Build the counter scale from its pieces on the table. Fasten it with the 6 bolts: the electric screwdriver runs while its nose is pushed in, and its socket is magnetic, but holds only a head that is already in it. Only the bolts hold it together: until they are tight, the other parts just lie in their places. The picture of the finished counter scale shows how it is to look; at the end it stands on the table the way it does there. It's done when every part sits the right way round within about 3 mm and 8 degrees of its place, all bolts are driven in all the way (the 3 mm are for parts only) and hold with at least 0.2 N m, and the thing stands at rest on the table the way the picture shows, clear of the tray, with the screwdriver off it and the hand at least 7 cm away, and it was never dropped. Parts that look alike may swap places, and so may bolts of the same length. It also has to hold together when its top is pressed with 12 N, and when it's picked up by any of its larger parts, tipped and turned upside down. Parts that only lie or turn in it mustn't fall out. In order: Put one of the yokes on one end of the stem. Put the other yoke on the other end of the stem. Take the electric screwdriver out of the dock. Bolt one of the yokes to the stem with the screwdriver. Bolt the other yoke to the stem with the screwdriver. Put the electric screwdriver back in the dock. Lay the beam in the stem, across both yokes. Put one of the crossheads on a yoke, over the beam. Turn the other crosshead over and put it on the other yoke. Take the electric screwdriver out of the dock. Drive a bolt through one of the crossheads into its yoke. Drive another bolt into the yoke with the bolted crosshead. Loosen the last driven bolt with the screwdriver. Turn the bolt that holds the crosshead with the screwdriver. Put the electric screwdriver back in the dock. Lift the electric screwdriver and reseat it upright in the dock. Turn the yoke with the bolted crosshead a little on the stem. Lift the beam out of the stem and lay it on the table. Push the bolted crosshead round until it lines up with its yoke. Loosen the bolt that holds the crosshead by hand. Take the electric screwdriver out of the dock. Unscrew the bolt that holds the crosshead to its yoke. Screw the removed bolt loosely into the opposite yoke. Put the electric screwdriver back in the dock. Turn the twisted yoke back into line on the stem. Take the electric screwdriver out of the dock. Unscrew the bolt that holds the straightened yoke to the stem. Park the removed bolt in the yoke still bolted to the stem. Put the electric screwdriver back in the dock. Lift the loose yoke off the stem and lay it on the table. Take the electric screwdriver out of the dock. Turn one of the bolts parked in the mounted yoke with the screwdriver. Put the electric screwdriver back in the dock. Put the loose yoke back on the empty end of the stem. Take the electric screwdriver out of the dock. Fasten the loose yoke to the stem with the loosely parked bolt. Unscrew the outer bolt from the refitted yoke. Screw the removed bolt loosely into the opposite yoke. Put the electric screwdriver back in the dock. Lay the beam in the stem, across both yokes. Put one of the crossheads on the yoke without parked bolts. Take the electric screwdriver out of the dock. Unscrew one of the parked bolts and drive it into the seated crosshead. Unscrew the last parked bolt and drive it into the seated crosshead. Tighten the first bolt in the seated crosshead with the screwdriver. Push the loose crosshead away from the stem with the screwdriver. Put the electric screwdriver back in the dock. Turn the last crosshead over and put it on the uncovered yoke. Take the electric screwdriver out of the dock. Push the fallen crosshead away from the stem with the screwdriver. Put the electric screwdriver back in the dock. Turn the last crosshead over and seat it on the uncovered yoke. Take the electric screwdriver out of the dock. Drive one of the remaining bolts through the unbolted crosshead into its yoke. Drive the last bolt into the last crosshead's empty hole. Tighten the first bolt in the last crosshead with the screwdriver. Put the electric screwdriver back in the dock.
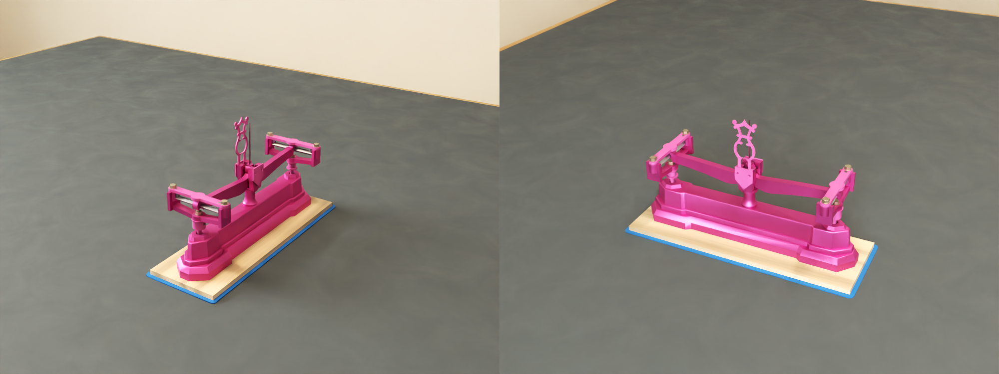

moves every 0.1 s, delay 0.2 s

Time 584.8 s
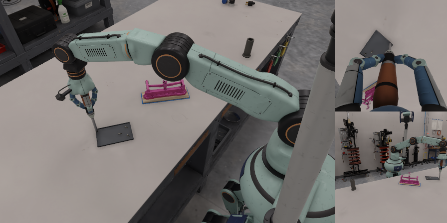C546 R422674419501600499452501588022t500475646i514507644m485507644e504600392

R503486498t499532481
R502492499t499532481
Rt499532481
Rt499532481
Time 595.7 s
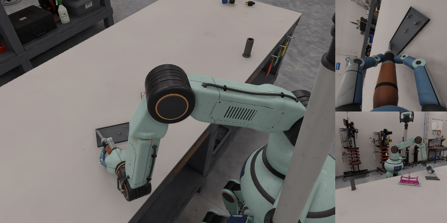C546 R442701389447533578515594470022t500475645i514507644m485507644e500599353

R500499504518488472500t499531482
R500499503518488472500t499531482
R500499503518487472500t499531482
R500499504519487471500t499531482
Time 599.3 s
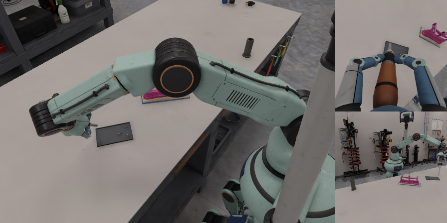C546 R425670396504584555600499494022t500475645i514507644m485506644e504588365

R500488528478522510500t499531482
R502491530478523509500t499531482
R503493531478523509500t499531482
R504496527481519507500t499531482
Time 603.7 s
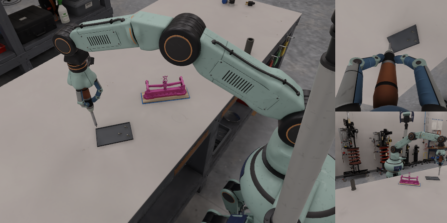C546 R426665415499600500579501439022t500475645i514507644m485506644e509587390

R520486519499507500500t498531483
R527483525500510500500t498531483
R533479529500513500500t498531483
R537478533500515500500t498531483
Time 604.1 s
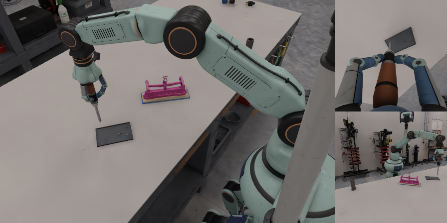C546 R431661420499600500574501433022t500475645i514507644m485506644e513582392

R537480536500515499500t498531483
R536484537500515499500t498531483
R536488536500516500500t498531483
R538491537500517500500t498531483
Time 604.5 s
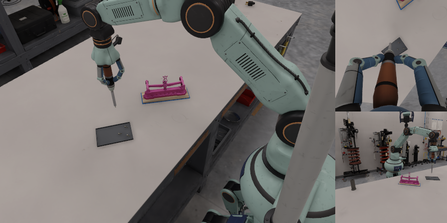C546 R448652437499600500556501417022t500475645i514507644m485506644e526569398

R538494539500517499500t498531483
R535496536500516499500t498531483
R531498530501514500500t498531483
R525499522501511500500t498531483
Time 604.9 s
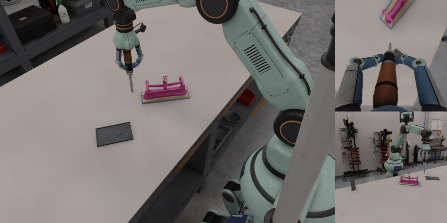C546 R464649453499600500533500406022t500475645i514507644m485506644e534565404

R517499514500507499500t498531483
R509498508500504499500t498531483
R503499503t498531483
R501499500t498531483
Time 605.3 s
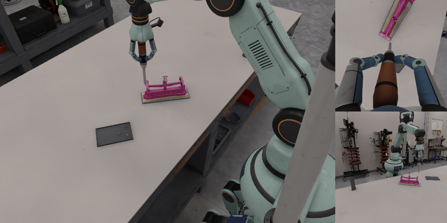C546 R474649462499600500519500402022t500475645i514507644m485506644e538564406

Rt498531483
Rt498531483
Rt498531483
Rt498531483
Rt498531483
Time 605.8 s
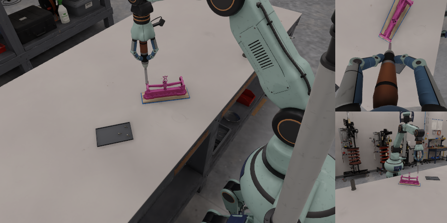C546 R474649463499600500518500402022t500475645i514507644m485506644e538564406

Rt498531483
Rt498531483
Rt498531483
Rt498531483
Rt498531483
Rt498531483
Rt498531483
Rt498531483
Rt498531483
Rt498531483
Rt498531483
Rt498531483
Rt498531482m526477476
Rt498531482
Rt498531483
Rt498531483
Rt498531483
Rt498531483
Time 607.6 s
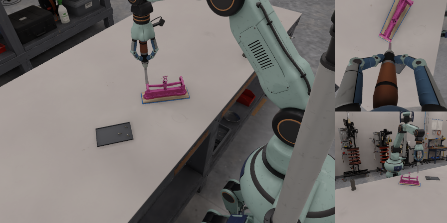C546 R474649462499600500518500402022t500475645i514507644m485506644e538564406

Rt498531483
R501500500t498531483
R501501501t498531483
R501502501t498531482
R501503501t498531482
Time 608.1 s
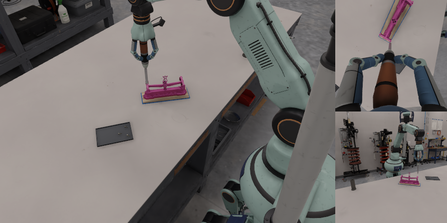C546 R475649463499600500518500402022t500475645i514507644m485506644e538564406

R501504500t498531483
R501504500t498531483
R501504500t498531483
R501503501t498531482
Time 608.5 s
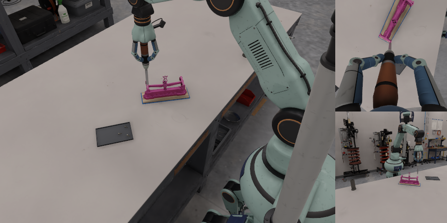C546 R475651463499600500518500402022t500475645i514507644m485506644e538564407

R501503501t498531482
R501504500t498531482
R500504499t498531483
R500503499t498531483
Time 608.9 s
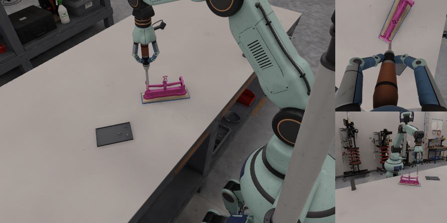C546 R475653463499600500518500402022t500475645i514507644m485506644e537564407

R500503500t498531483
R501503501t498531483
R501502500t498531483
R500499500t498531483
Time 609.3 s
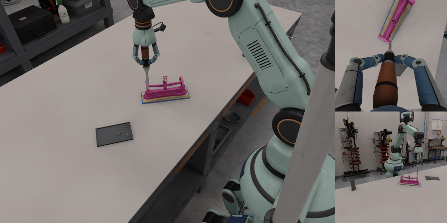C546 R475655463499600500518500402022t500475645i514507644m485506644e537565407

Rt498531483
Rt498531483
Rt498531483
Rt498531483i480484484
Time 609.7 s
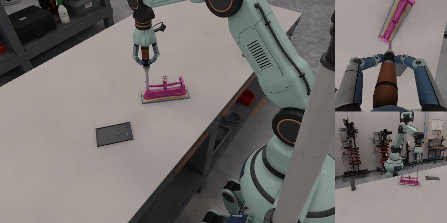C546 R475655463499600500518500402022t500475645i514507644m485506644e537565407

Rt498531483
Rt498531483
Rt498531483
Rt498531483
Rt498531483
Rt498531483
Rt498531483
Rt498531483
Rt498531483
Rt498531483
Rt498531483
Rt498531483
Rt498531483
Rt498531483
Rt498531483
Rt498531483
Rt498531483
Rt498531483
Rt498531483
Rt498531483
Rt498531483
R500498500t498531483
R500497499t498531483
Rt498531483
R500499499t498531483
R500500499t498531483
R500501499t498531483
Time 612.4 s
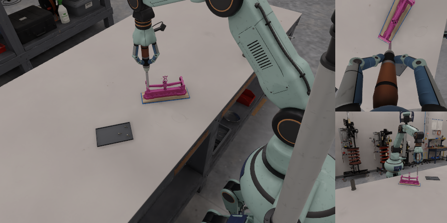C546 R475654463499600500518500402022t500475645i514507644m485506644e537564407

R500502500t498531483
R500502500t498531483
R500499500t498531483
Rt498531483
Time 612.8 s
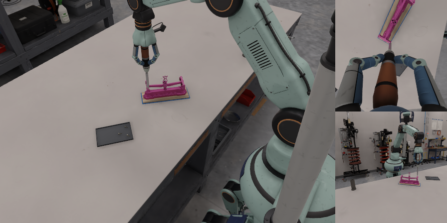C546 R475655463499600500518500402022t500475645i514507644m485506644e537565407

Rt498531483
Rt498531483
Rt498531483
Rt498531483
Rt498531483
Rt498531483
Rt498531483
Rt498531483
Rt498531483
Rt498531483
Rt498531483
Rt498531483
Rt498531483
Rt498531483
Rt498531483
Rt498531483
Rt498531483
Rt498531483
Rt498531483
Rt498531483
Rt498531483
Rt498531483
Rt498531483
Rt498531483
R501498500t498531483i480483483
R500497500t498531483
Rt498531483
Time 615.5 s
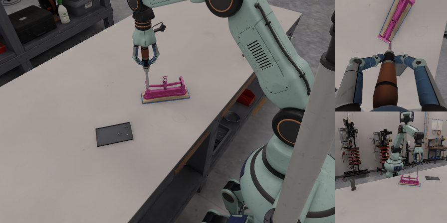C546 R475654463499600500518500402022t500475645i514507644m485506644e537564407

Rt498531483
R500500500t498531483
R500501500t498531483
R500502500t498531483
R500502500t498531483
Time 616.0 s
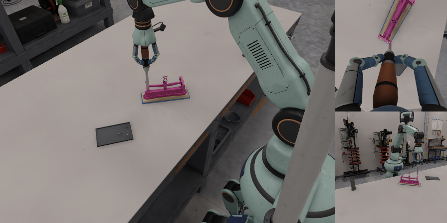C546 R475654463499600500518500402022t500475645i514507644m485506644e537565407

R501502499t498531483
R501502499t498531483
R500501500t498531483
R500501500t498531483
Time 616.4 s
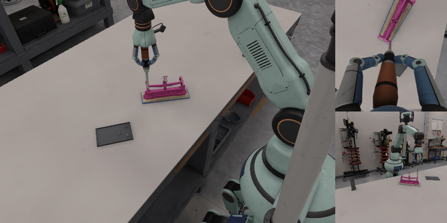C546 R475656463499600500518500402022t500475645i514507644m485506644e537565407

R500502500t498531483
R500499500t498531483
Rt498531483
Rt498531483
Rt498531483
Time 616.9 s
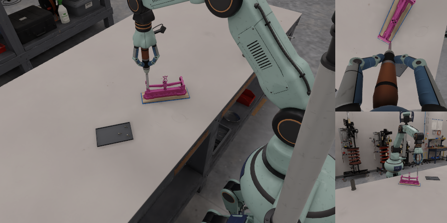C546 R475656463499600500518501402022t500475645i514507644m485506644e537565407

Rt498531483
Rt498531483
Rt498531483
Rt498531483
Rt498531483
Rt498531483
Rt498531483
Rt498531483
Rt498531483
Rt498531483
Rt498531483
Rt498531483
Rt498531483
Rt498531483
Rt498531483
Rt498531483
Rt498531483
Rt498531483
Rt498531483
Rt498531483
Rt498531483
Rt498531483
R500498500t498531483
R500497500t498531483
R500497500t498531483
Rt498531483
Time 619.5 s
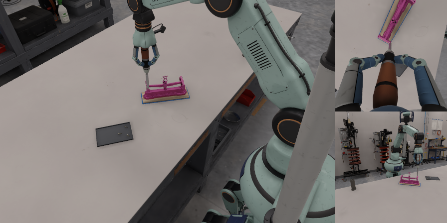C546 R475656463499600500518500402022t500475645i514507644m485506644e537565407

R500500500t498531483
R500501499t498531483
R500502499t498531483
R500502500t498531483
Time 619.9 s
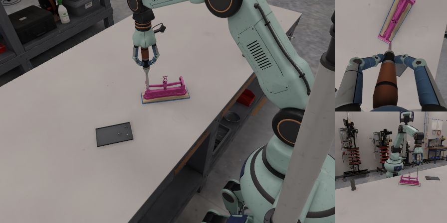C546 R475656463499600500518500402022t500475645i514507644m485506644e537565407

R500502500t498531483
R500499500t498531483
Rt498531483
Rt498531483
Rt498531483
Rt498531483
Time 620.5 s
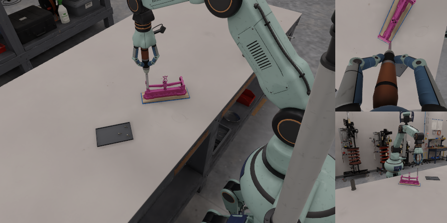C546 R475656463499600500518501402022t500475645i514507644m485506644e537565407

Rt498531483
Rt498531483
Rt498531483
Rt498531483
Rt498531483
Rt498531483
Rt498531483
Rt498531483
Rt498531483
Rt498531483m527477476
Rt498531483
Rt498531483
Rt498531483
Rt498531483
Rt498531483
Rt498531483
Rt498531483
Rt498531483
Rt498531483
Rt498531483
Rt498531483
Rt498531483
Rt498531483
Rt498531483
Rt498531483
Rt498531483
Rt498531483
Rt498531483
Rt498531483
Rt498531483
Rt498531483
Rt498531483
Rt498531483
Rt498531483
Rt498531483
Rt498531483
Rt498531483
Rt498531483
Rt498531483
Rt498531483
Rt498531483
Rt498531483
Rt498531483
Rt498531483
R501500500t498531483
R500501500t498531483
R500504500t498531483
R500506500t498531483
R500507500t498531483
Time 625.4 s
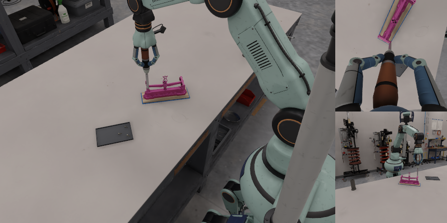C546 R475656463499600500518501402022t500475645i514507644m485506644e537565407

R500506500t498531483
Rt498530483
R500505500t498530483
Rt498530483
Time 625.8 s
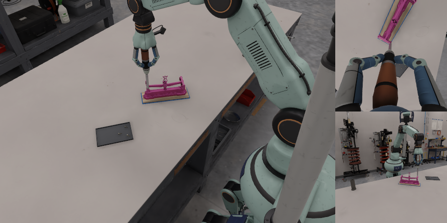C546 R475657463499600501518501402022t500475645i514507643m485506644e536565407

Rt498531483
R500505500t498531483
Rt498530483
Rt498530483
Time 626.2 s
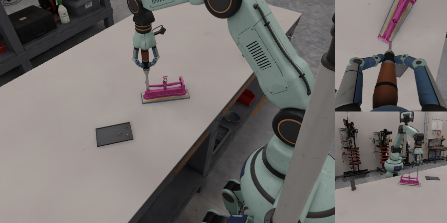C546 R475657463499600501518501402022t500475645i514507643m485506644e536565407

Rt498530483
Rt498531483
R501505500t498531483
Rt498530483
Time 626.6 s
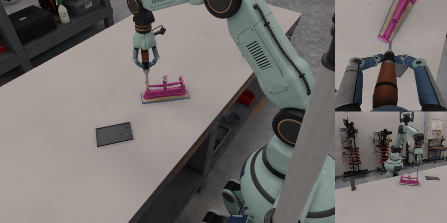C546 R475658463499600501518501402022t500475645i514507643m485506644e536565407

Rt498530483
R500502500t498530483
R500499500t498531483
R500498500t498531483
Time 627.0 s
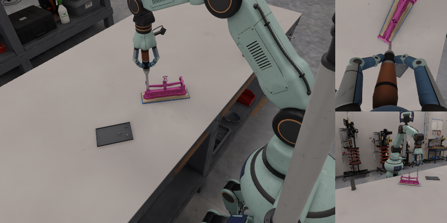C546 R475658463499600501518501402022t500475645i514507643m485506644e537565407

Rt498531483
Rt498531483
Rt498531483
Rt498531483
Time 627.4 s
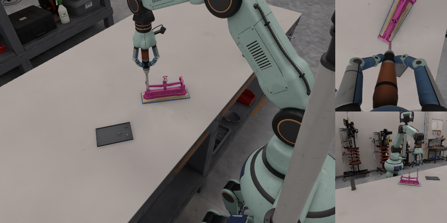C546 R475657463499600500518501402022t500475645i514507643m485506644e537565407

Rt498531483
Rt498531483
Rt498531483
Rt498531483i481483484
Rt498531483
Rt498531483
Rt498531483
Rt498531483
Rt498531483
Rt498531483
Rt498531483m527477475
Rt498531483
Rt498531483
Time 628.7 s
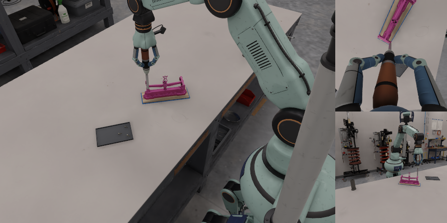C546 R475657463499600500518501402022t500475645i514507643m485506644e537565407

Rt498531483
Rt498531483
Rt498531483
Rt498531483
Rt498531483
Rt498531483
Rt498531483
Rt498531483
Rt498531483
Rt498531483
Rt498531483
Rt498531483
Rt498531483i480484484
Rt498531483
Rt498531483
Rt498531483
Rt498531483
Rt498531483
Rt498531483
Rt498531483
Rt498531483
Rt498531483
Rt498531483
Rt498531483
Rt498531483
Rt498531483
Rt498531483
Rt498531483
Rt498531483
Rt498531483
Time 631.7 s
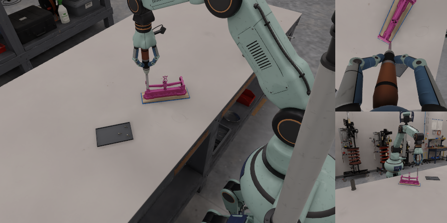C546 R475657463499600500518501402022t500475645i514507643m485506644e537565407

Rt498531483
Rt498531483
Rt498531483
Rt498531483
Rt498531483
Rt498531483
Rt498531483
Rt498531483
Rt498531483
Rt498531483
Rt498531483
Rt498531483
Rt498531483
Rt498531483
Rt498531483
Rt498531483
Rt498531483
Rt498531483
Rt498531483
Rt498531483
Rt498531483
Rt498531483
Rt498531483
Rt498531483
Rt498531483
Rt498531483
Rt498531483
Rt498531483
Rt498531483
Rt498531483
Rt498531483
Rt498531483
Rt498531483
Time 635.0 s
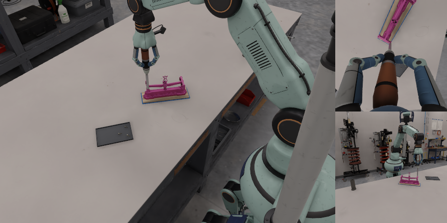C546 R475657463499600500518501402022t500475645i514507643m485506644e537565407

Rt498531483
Rt498531483
Rt498531483i481484485
Rt498531483
Rt498531483
Rt498531483
Rt498531483
Rt498531483
Rt498531483
Rt498531483
Rt498531483
Rt498531483
Rt498531483
Rt498531483
Rt498531483
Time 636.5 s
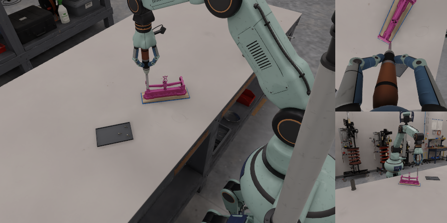C546 R475657463499600500518501402022t500475645i514507643m485506644e537565407

R500499500t498531483
R500497500t498531483
R500494500t498531483
R499490498500502500500t498531483
R498488494500505500500t498531483
R494490488500510500500t498531483
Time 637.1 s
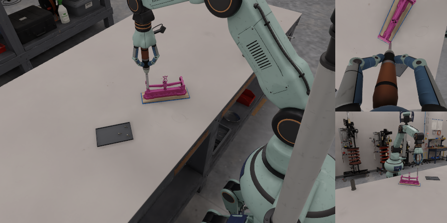C546 R475655463499600500517501401022t500475645i514507644m485506644e537565407

R488492480500516500500t498531483
R483495473500522500500t498531483
R480500467500528500500t498531483
R479505464500530500500t498531483
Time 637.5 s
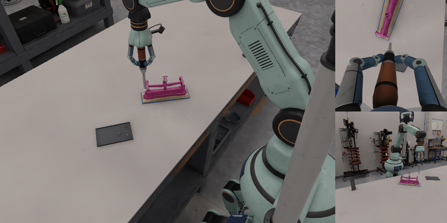C546 R471652456499600501498501400022t500475645i514507644m485506644e537563404

R478508463499531500500t498531483
R477510463499532500500t498531483
R477511464500532500500t498531483
R476513463500532500500t498531483
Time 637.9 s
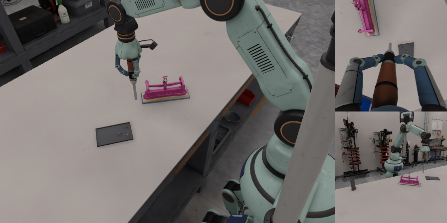C546 R461655438500600501449501414022t500475645i514507644m485506644e532563397

R477516464499532500500t498531483
R478518466499531500500t498531483
R481517469500527500500t498531483
R486514475500522500500t498531483
